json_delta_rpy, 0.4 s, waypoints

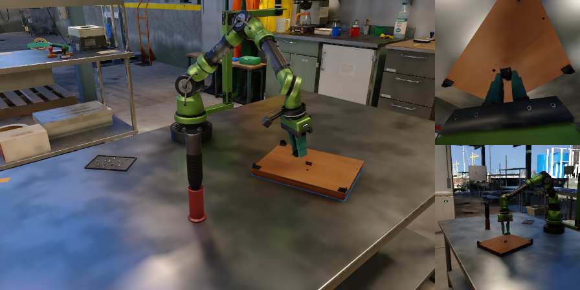R 476 79 79, 6 23 -97, -96 28 0, 21. Camera 1079 -730 534, -71 57 -40, 63 78 -2

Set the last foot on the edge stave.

{"arm": {"position": {"x": 62.0, "y": 86.7, "z": 4.6}, "rotation": {"roll": 0.3, "pitch": -0.1, "yaw": -26.4}, "grip": 0.00}}
